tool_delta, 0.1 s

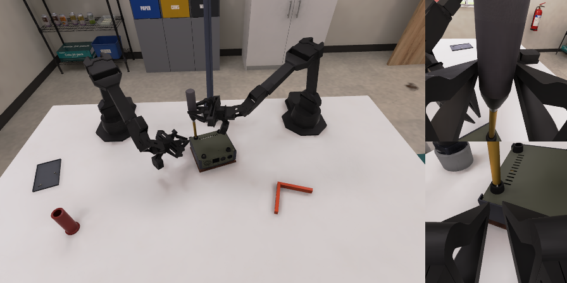R -129 721 711, 63 50 59, 68 1 -73, 14. L -95 584 746, -98 12 18, 19 0 98, 35. Camera 810, -2 71 70, 100 2 0

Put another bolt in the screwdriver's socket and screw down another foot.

R500500500500500500500 L500500500500500500490
